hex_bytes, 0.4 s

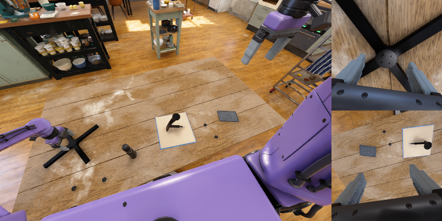R 329 220 376, 0 100 0, -96 0 -27, 94. L -624 701 233, 1 100 0, -10 0 99, 89. Base. Camera 756, 0 83 56, 100 0 0

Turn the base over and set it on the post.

8008008008008008000008027FB9288008008000DA800800800
